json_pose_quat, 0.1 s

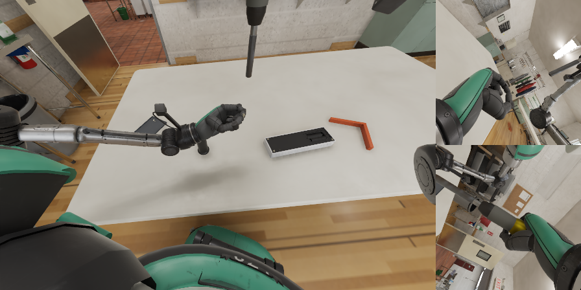R 448 121 510, 56 81 -14, -82 56 -3, 0, tips 36 63 103, 20 36 70, 6 36 69, -9 32 63, -22 32 59. L 411 64 235, -9 -96 26, -100 9 0, 0, tips 18 -39 106, 19 -52 108, 7 -44 70, -10 -41 63, -21 -40 57. Base. Head 20 46. Camera 142 28 496, 53 24 -81, 34 -94 -5
{"right": {"position": [0.448, 0.121, 0.510], "rotation": [0.584, -0.361, 0.665, 0.295], "gripper": 0.000, "thumb": [0.036, 0.063, 0.103], "index": [0.020, 0.036, 0.070], "middle": [0.006, 0.036, 0.069], "ring": [-0.009, 0.032, 0.063], "little": [-0.022, 0.032, 0.059]}, "left": {"position": [0.411, 0.064, 0.235], "rotation": [0.587, 0.408, -0.449, 0.535], "gripper": 0.000, "thumb": [0.018, -0.039, 0.106], "index": [0.019, -0.052, 0.108], "middle": [0.007, -0.044, 0.070], "ring": [-0.010, -0.041, 0.063], "little": [-0.021, -0.040, 0.057]}, "base": [0.000, 0.000, 0.000], "head": [0.347, 0.803]}

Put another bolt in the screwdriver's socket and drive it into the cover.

{"right": {"position": [0.447, 0.121, 0.510], "rotation": [0.582, -0.362, 0.666, 0.294], "thumb": [0.035, 0.066, 0.101], "index": [0.022, 0.044, 0.056], "middle": [0.006, 0.045, 0.058], "ring": [-0.011, 0.044, 0.054], "little": [-0.023, 0.039, 0.049]}, "left": {"rotation": [0.586, 0.409, -0.450, 0.536], "thumb": [0.019, -0.040, 0.105], "index": [0.019, -0.051, 0.108], "ring": [-0.010, -0.041, 0.062], "little": [-0.021, -0.040, 0.058]}}
